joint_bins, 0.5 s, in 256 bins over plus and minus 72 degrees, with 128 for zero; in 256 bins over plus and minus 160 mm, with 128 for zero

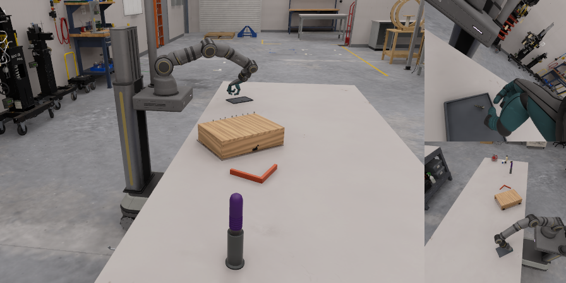R joints -16 64 21 59 5 88 -131, 422 246 33, -3 -8 -100, -95 31 0, 3, tips 15 28 90, 15 51 91, 5 37 63. Torso joints 498. Base. Camera 657 -1803 607, -16 90 -40, 98 18 -1

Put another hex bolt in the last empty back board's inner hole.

128 129 128 128 128 127 127 10 128 128 128 128 128 128 128 128 128 128 128 128 128
